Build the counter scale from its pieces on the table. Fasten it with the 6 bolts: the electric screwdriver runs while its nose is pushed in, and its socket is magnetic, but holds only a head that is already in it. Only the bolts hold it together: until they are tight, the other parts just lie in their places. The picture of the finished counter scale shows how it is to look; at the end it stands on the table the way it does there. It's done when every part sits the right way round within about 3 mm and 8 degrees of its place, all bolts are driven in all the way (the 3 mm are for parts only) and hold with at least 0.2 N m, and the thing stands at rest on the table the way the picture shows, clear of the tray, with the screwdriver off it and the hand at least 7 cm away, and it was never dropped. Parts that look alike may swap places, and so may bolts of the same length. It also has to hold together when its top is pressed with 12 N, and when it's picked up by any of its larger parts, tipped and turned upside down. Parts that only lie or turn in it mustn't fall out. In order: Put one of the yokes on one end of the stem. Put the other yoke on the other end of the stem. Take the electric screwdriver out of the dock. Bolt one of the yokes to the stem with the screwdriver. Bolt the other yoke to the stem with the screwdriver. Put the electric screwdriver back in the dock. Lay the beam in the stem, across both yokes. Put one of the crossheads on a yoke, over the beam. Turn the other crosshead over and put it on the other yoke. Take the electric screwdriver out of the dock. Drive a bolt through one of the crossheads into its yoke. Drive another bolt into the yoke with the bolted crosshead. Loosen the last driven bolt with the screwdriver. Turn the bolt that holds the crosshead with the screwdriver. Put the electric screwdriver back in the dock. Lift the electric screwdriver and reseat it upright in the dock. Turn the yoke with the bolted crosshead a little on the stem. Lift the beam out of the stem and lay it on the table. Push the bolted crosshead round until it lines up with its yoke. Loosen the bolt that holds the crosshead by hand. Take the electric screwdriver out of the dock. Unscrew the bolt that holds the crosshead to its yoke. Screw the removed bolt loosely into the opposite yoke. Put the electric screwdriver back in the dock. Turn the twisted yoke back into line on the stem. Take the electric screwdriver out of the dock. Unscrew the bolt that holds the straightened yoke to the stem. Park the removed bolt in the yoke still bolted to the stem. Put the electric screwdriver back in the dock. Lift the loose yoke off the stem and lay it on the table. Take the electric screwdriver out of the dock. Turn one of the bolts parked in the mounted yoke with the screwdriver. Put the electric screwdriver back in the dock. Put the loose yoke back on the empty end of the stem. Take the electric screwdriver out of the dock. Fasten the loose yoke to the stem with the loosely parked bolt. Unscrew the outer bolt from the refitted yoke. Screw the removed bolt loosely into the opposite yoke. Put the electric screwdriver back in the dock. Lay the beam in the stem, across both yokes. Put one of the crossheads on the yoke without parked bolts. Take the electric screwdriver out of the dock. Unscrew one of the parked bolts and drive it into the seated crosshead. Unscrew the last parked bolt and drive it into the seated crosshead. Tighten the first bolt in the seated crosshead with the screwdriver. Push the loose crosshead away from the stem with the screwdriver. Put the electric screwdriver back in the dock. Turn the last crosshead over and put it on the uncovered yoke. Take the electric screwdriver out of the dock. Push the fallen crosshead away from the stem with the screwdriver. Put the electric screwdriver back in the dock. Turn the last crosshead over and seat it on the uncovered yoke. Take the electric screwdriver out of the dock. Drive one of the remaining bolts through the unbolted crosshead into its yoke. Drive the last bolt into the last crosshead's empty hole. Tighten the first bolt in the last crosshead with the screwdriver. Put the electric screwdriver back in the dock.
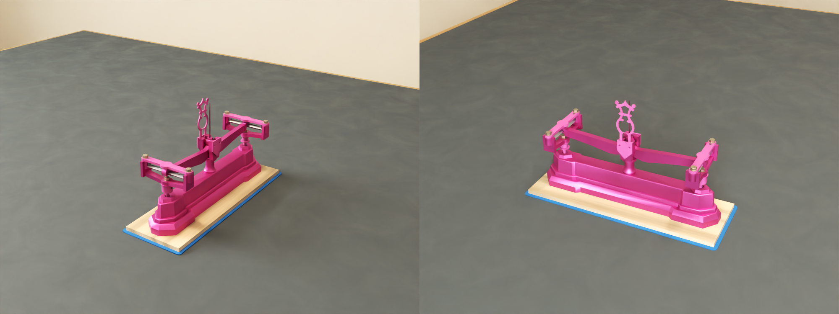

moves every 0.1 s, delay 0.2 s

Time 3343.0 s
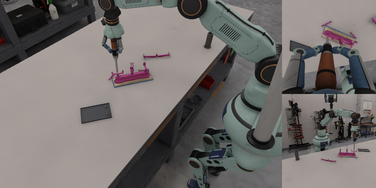C546 R466659472502600501599498510022t500475645i514507643m486507642e545584439

R500499500
hold
hold
hold
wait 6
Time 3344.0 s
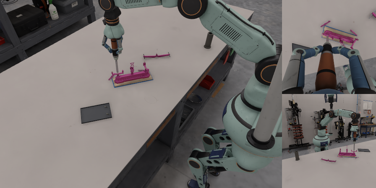C546 R466659472502600501600498506022t500475645i514507642m486507642e545584439

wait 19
Ri481480482
hold
hold
hold
hold
hold
hold
hold
hold
hold
hold
hold
hold
hold
hold
hold
R500500500
R500501500
R501502500
R501503500
R500503500
R500503500
